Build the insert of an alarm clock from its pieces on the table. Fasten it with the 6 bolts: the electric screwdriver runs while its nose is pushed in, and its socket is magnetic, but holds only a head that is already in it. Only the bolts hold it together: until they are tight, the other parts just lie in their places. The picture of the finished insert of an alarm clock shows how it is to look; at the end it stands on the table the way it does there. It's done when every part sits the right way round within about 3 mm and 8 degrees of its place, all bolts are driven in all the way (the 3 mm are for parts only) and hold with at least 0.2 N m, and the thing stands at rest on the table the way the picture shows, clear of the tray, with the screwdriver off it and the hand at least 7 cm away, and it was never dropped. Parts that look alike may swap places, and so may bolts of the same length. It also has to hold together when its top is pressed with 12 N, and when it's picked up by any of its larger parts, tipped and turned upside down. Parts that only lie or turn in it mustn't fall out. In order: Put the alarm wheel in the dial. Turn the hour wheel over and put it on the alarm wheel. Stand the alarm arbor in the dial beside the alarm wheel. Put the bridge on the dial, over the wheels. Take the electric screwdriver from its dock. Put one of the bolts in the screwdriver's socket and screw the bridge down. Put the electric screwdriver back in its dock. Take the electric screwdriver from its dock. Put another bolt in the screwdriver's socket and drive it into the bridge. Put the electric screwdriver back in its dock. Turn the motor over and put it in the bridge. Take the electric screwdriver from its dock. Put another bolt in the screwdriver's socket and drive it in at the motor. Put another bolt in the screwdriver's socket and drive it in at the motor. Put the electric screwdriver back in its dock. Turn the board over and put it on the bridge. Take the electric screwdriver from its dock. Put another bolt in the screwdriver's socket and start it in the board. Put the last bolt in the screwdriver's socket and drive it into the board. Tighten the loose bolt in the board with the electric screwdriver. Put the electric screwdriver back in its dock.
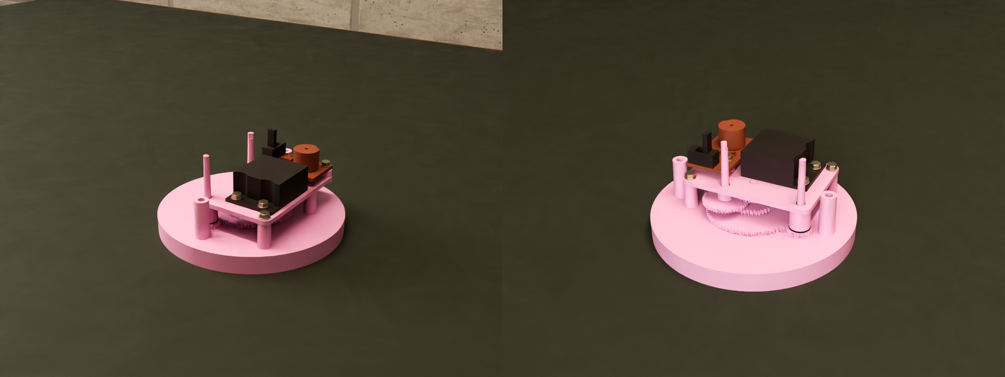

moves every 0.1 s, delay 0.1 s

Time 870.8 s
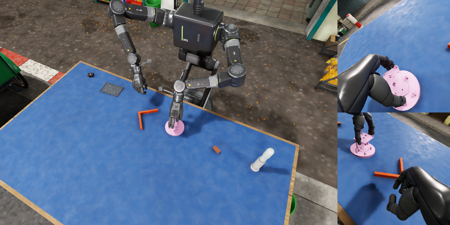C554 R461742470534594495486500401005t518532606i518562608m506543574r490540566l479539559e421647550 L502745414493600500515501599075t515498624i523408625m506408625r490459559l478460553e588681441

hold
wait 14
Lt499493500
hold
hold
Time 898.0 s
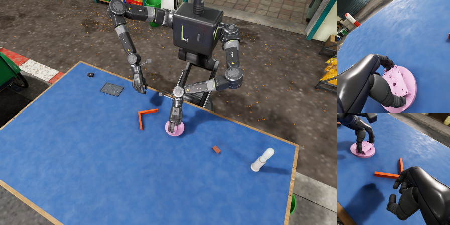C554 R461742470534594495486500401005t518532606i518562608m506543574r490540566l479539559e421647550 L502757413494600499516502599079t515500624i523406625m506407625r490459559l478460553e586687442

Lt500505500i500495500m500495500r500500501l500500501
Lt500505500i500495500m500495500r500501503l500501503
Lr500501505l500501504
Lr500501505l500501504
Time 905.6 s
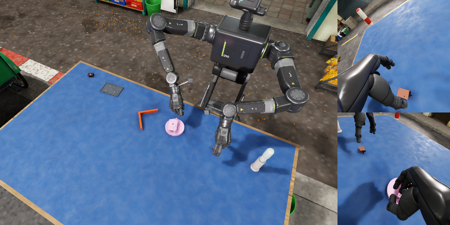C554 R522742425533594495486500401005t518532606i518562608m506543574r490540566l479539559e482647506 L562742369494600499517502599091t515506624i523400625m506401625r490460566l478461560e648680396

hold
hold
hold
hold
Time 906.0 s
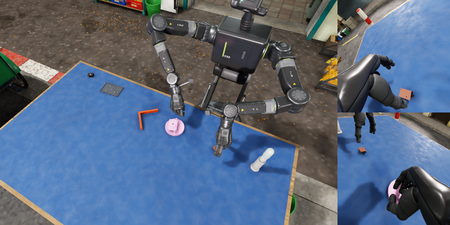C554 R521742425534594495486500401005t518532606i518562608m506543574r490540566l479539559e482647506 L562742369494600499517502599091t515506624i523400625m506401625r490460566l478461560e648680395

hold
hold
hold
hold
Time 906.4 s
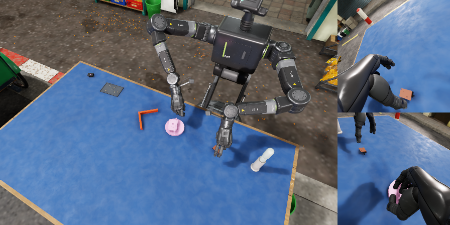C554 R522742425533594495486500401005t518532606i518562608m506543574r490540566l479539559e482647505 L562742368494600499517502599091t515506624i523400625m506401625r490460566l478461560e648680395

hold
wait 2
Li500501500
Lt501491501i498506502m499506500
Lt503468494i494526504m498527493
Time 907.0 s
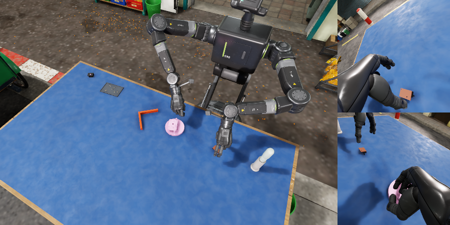C554 R521742425533594495486500401005t518532606i518562608m506543574r490540566l479539559e482647506 L562742368494600499517502599088t515505624i523402626m506402625r490460566l478461560e648680395

Lt505453473i494537502m499549472
Lt504462461i497542497m500546457l500501500
Lt503481465i499527496m503526462
Lt501496479i500514497
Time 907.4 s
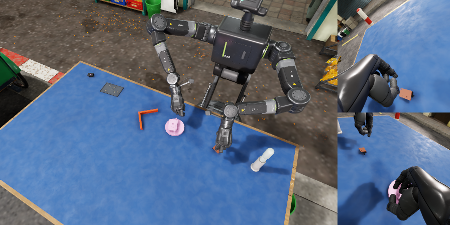C554 R521742425533594495486500401005t518532606i518562608m506543574r490540566l479539559e482647506 L562742368494600499517502599000t520457589i517446626m506455585r490460566l478461560e648680395

Lt501499492i500507498m500503492
Lt500499496i500503499m500501495
Lt500500498m500500496l499500500
hold
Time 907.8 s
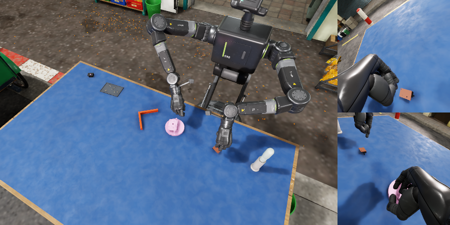C554 R521742425533594495486500401005t518532606i518562608m506543574r490540566l479539559e482647506 L562742368494600499517502599000t521456580i517452624m506457575r490460566l478462560e648680395

Rt500503497i499496506
Rt501507490i499491513
Rt502511480i499488515l499500500
Rt503509480
Rt502505488i501492502
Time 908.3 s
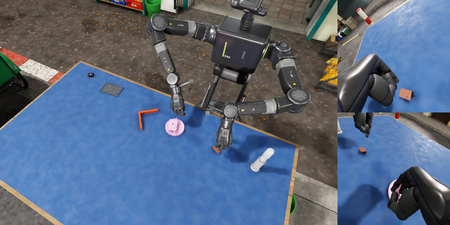C554 R521742425533594495486500401000t519542592i516554625m506543574r490540566l479539559e482647506 L562742368494600499517502599000t521456580i517452624m506457574r490460566l478462560e648680395

Rt501502493i501496499
Rt501500496
hold
hold
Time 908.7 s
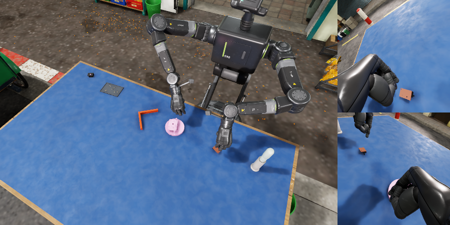C554 R521742425533594495486500401000t521543582i518546624m506543574r490540566l478539559e482647506 L562742368494600499517502599000t521456580i517452624m506457574r490460566l477462560e648680395

Ri499502501
Ri499502501
hold
Ri500501500
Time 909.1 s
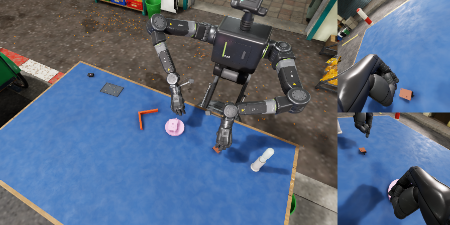C554 R521742425533594495486500401000t521544581i517547624m506543574r490540566l478539559e482647506 L562742368494600499517502599000t521456580i517452624m506457574r490460566l477462560e648680395

hold
hold
Ri500502501
Ri500502501
hold
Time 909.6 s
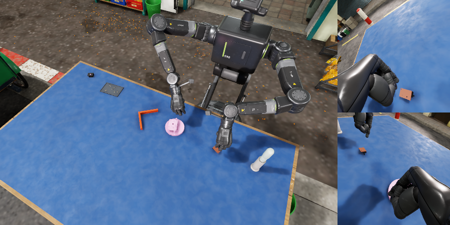C554 R521742425533594495486500401000t521544580i518547624m506543574r490540566l478539559e482647506 L562742368494600499517502599000t521456580i517452624m506457574r490460566l477462560e648680395

hold
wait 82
R500496501500500501500
R498490502500501502500
R496481503501501505500
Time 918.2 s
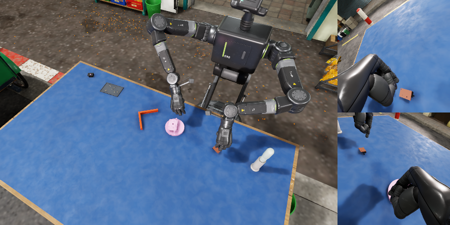C554 R521740425532595495485500401000t521544580i518547624m506543574r490540566l478539559e483645506 L562742368494600499517502599000t521456580i517452624m506457574r490460566l477462560e648680395

R492472505502502508500
R490464507502502510500e522455505
R488456508502503512500e527451511
R488453508502503513500e529453515
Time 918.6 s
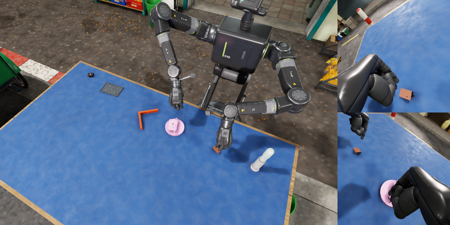C554 R516727428519598496482500402000t521544580i518547624m506543574r490540566l478539559e491628509 L562742368494600499517502599000t521456580i517452625m506457574r490460566l477462560e648679395

R486453508503503513500e525462519
R484460508503502510500e512479523
R483474509e495498525
R481492510500499497500e478520528
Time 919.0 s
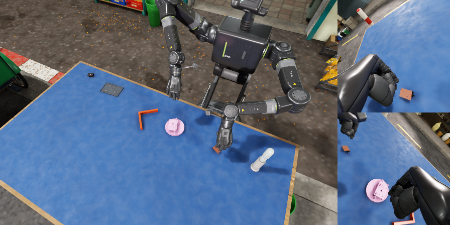C554 R509711431506600499479500402000t521544580i518547624m506543574r490540566l478539559e496619519 L563742368494600499517502599000t521456580i517452625m506457574r490460566l477462560e648680395

R479509510498497489500
R477520511497496485500
R478521511497496485500
R482518510498497487500
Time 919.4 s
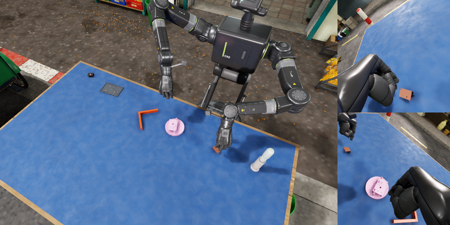C554 R500717435524597496483500401000t521544580i518547624m506543574r490540566l478539559e482638532 L562742368494600499517502599000t521456580i517452624m506457574r490460566l477462560e648680395

R488513508498498491500
R494507505498498495500
R498502502499499498500
hold
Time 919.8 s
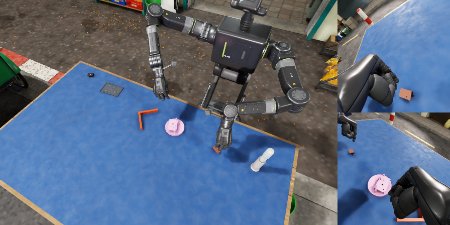C554 R497721437533594495486499401000t521544580i518547624m506543574r490540566l478539559e478649537 L562742369494600499517502599000t521456580i517452624m506457574r490460566l477462560e648680395

hold
hold
hold
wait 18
R500498502
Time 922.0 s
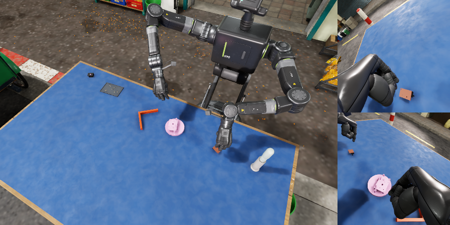C554 R497721437533594495486499401000t521544580i518547624m506543574r490540566l478539559e478649537 L562742368494600499517502599000t521456580i517452624m506457574r490460566l477462560e648680395

R497498504500501501500
R494497506501502502500
R491497508501502502500
R489496511501502503500e502497510
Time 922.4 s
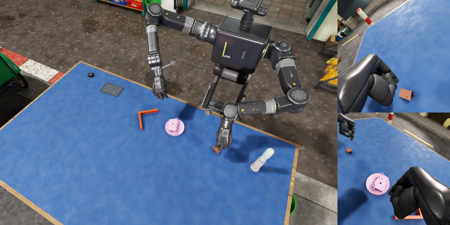C554 R494721439531595495484500401000t521544580i518547624m506543574r490540566l478539559e478649540 L562742368494600499517502599000t521456580i517452624m506457574r490460566l477462560e648680395

R486496513501503503500
R484495514501504504500e503497514
R482497517501504504500
R482496518501504504500e504499518
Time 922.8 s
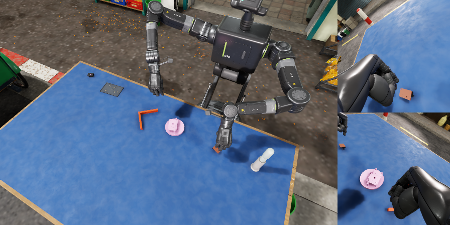C554 R486720445526596494479500402000t521544580i518547624m506543574r490540566l478539559e479649546 L562742369494600499517502599000t521456580i517452624m506457574r490460566l477462560e648679395

R482497520502505504500
R483497521502505504500e505502520
R484499521501505503500
R485500521501505503500e504508520
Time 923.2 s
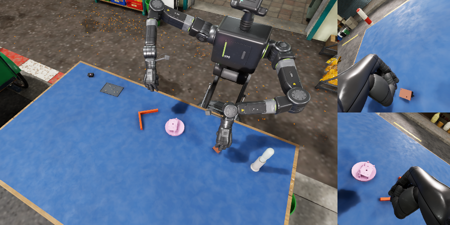C554 R478719455521598494471500404000t521544580i518547624m506543574r490540566l478539559e481651555 L562742368494600499517502599000t521456580i517452625m506457574r490460566l477462560e648680395

R487501520502505503500
R489503519502504502500
R492506517501504501500e503516517
R495506514501503501500e502518515
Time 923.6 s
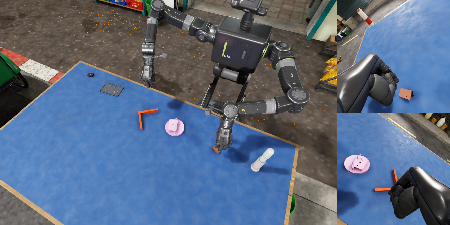C554 R473721462518598494465501406000t521544580i518547624m506543574r490540566l478539559e483656563 L562742369494600499517502599000t521456580i517452625m506457574r490460566l477462560e648680395

R498507511501502501500e502519512
R501508509501501501500e501520509
R503508505501501501500e500522507
R505506501e499521503
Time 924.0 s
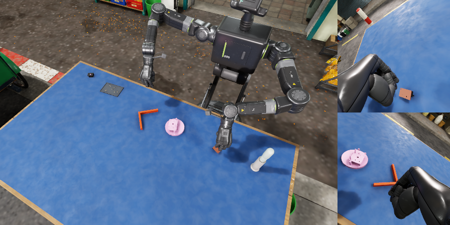C554 R472725465517598495463502407000t521544580i518547624m506543574r490540566l478539559e483664567 L562742368494600499517502599000t521456580i517452624m506457574r490460566l477462560e648680395

R508509498501499501500
R509507494501498502500
R510505492501497502500
R511504491500497502500
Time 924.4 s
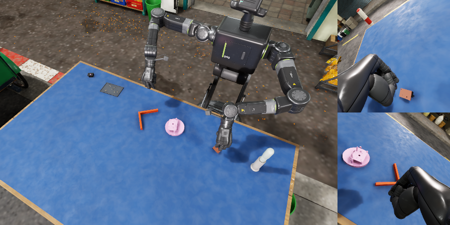C554 R475728463515599497465502406000t521544580i518547624m506543574r490540566l478539559e482672566 L562742368494600499517502599000t521456580i517452625m506457574r490460566l477462560e649680395

R511503490500497503500e496515491
R511501489501497504500e495511489
R511499487500496504500
R510501488501496504500e495509487
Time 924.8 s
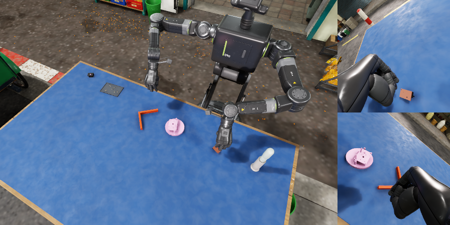C554 R479730459511599498470501405000t521544580i518547624m506543574r490540566l478539559e480677562 L562743369494600499517502599000t521456580i517452625m506457574r490460566l477462560e648679396

R509498489501496504500
R508496489500497504500e496502488
R508497491500497504500
R507495491500497504500e496500490
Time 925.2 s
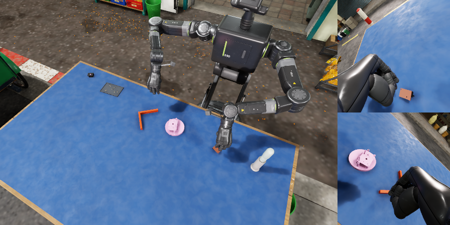C554 R482729454505600499474500403000t521544580i518547624m506543574r490540566l478539559e479679557 L562742369494600499517502599000t521456580i517452625m506457574r490460566l477462560e648679396

R506496493501498503500
R504496494500498503500
R504497496500498503500
R504498498e499497496
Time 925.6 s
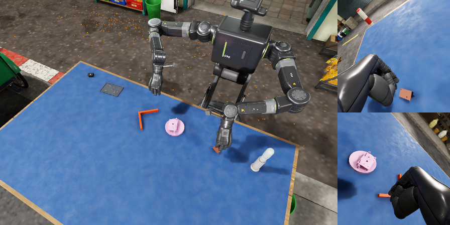C554 R483728451501600500478500403000t521544580i518547624m506543574r490540566l478539559e478680553 L562742368494600499517502599000t521456580i517452625m506457574r490460566l477462560e648679395

R503498499500500501500
hold
R501499500
hold
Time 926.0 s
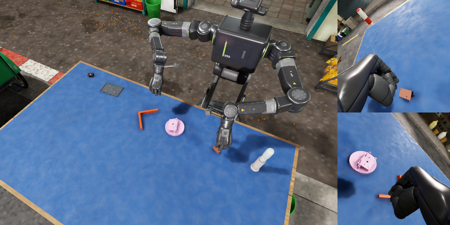C554 R484728451500600500478500403000t521544580i518547624m506543574r490540566l478539559e477679553 L562742369494600499517502599000t521456580i517452625m506457574r490460566l477462560e648679395

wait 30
R502499500 L500499501
R503500496499502499500 L498500505500499503500
R505502492499505497500 L494501511500499506500
R507504486498508494500 L488502518500498509500
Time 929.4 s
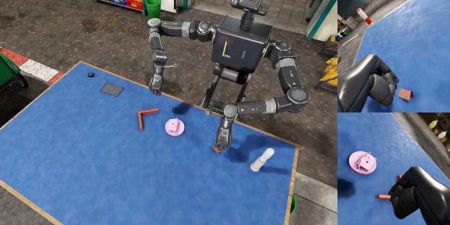C554 R484728450501600499476499403000t521544580i518547624m506543574r490540566l478539559e477680551 L561742370492600499516502599000t521456580i517452625m506457574r490460566l477462560e648680395

R510506481497511491500 L482503525500497512500
R511508477497513489500 L476504532500497514500
R511510476497515489500 L473504537500497516500e487517503
R512510476496515488500 L473503541500496517500
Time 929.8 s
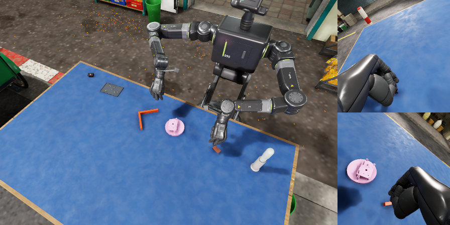C554 R488732441514599494460501408000t521544580i518547624m506543574r490540566l478539559e476684543 L552744381474597498512505599000t521456580i517452625m506457574r490460566l477462560e645687397

R512510477496515488500 L474503541500496518500
R512509476496516489500e500510479 L473503539500496518500e482524508
R512510475497516489500 L472505538500496518500
R513510474496515488500 L471506537500496517500
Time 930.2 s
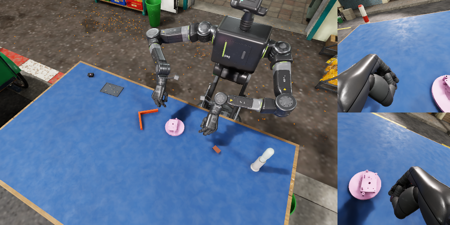C554 R493736430529595484441505420000t521544580i518547624m506543574r490540566l478539559e476689534 L539745397451587496504507600000t521456580i517452625m506457574r490460566l477462560e638697400

R513510474496515488500 L471506537500496517500e474527516
R514509475496516488500 L471506536500496517500
R513509476497515489500 L473506534499496517500
R511510479497513491500 L478508526499497513500e484534524
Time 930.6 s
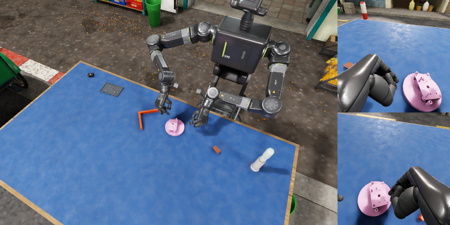C554 R498740419540587472426513434000t521544580i518547624m506543574r490540566l478539559e477696525 L526748412432573493497507600000t521456580i517452625m506457574r490460566l477462560e627709408

R510511483497510493500 L484511517500498509500
R509514489498506496500 L489515506500499505500e496524517
R508516494499503498500 L491517500500500503500e499521515
R508517497 L493517498
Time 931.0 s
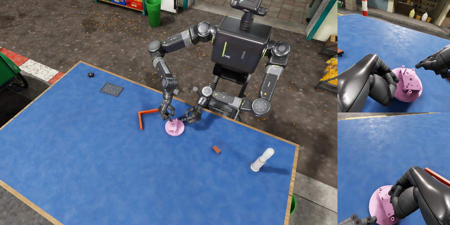C554 R502746412544582464420518443000t521544580i518547624m506543574r490540566l478539559e480702520 L519753418424565491493506600000t521456580i517452625m506457574r490460566l477462560e625719415

R507515498500500500500 L495514498
R504509499 L498507499
hold
hold
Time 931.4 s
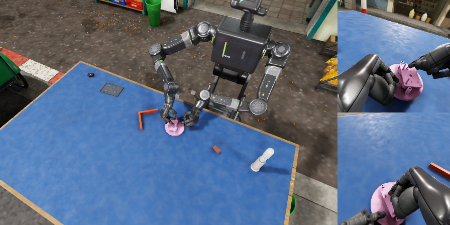C554 R504752411544582464420518443000t521544580i518547624m506543574r490540566l478539559e481704519 L517758417424564491494506600000t521456580i517452625m506457574r490460566l477462560e624721417

hold
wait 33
R502499501 L501499500
R505499501 L500499500
R507498502 L499500499
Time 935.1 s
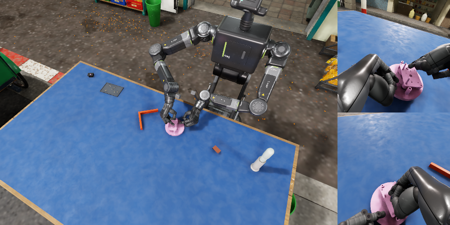C554 R504752411544582464420518443000t521544580i518547624m506543574r490540566l478539559e481704519 L517758417424564491494506600000t521456580i517452625m506457574r490460566l477462560e624721417

R507498501 L498500499
R506499500 L498501498
R506499499 L498501499
R505499499 L499500499
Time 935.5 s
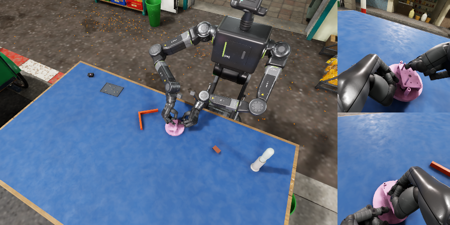C554 R507752411544582464420518443000t521544580i518547624m506543574r490540566l478539559e481705519 L515759416424564491494506600000t521456580i517452625m506457574r490460566l477462560e623722418

R504499499 L500500500
R503499499 L500500500
hold
R502498500
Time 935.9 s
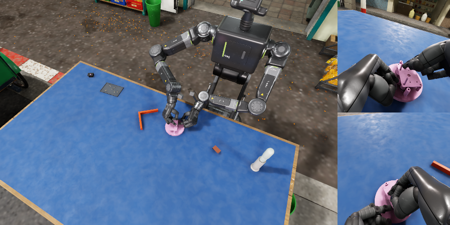C554 R507752411544582464420518443000t521544580i518547624m506543574r490540566l478539559e481705518 L515759416424564491494506600000t521456580i517452625m506457574r490460566l477462560e623722418

hold
hold
R501499500
hold
hold
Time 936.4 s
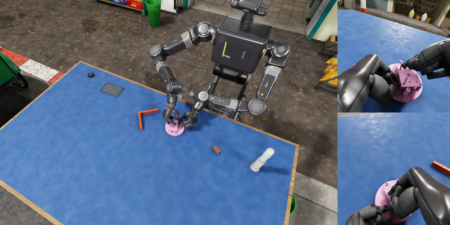C554 R507752411544582464420518443000t521544580i518547624m506543574r490540566l478539559e481705518 L515759416424564491494506600000t521456580i517452625m506457574r490460566l477462560e623722418

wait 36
R501499501 L502498501500499500500
R500499501 L503498501
R499499501 L503497501
R498499500 L504497501
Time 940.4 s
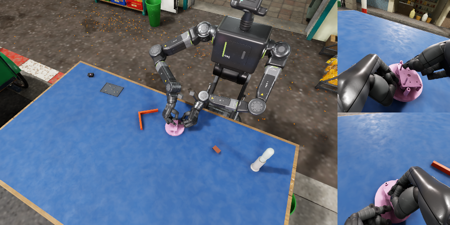C554 R507752411544582464420518443000t521544580i518547624m506543574r490540566l478539559e481705518 L515759417424564491493506600000t521456580i517452625m506457574r490460566l477462560e623722418

R499499499 L504496502
R500498499 L504496502
R499498499 L504496501
R498498501 L504496500
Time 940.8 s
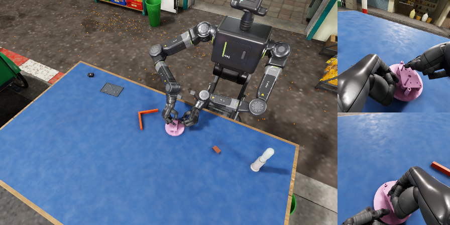C554 R506752411544582464420518443000t521544580i518547624m506543574r490540566l478539559e481705518 L517758417424564491493506600000t521456580i517452625m506457574r490460566l477462560e624722418

R496498503
R496497504
R497497503
R500498502
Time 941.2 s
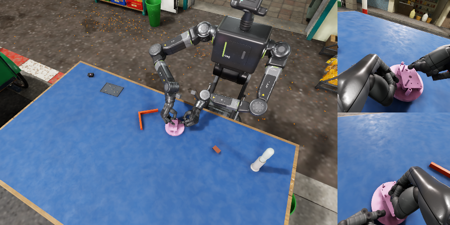C554 R504751412544582464420518443000t521544580i518547624m506543574r490540566l478539559e481704520 L517757417424564491493506600000t521456580i517452625m506457574r490460566l477462560e624722418

hold
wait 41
R500496501 L502496501
R499490501 L504492502
R497484502e496489502 L506485503e502493494
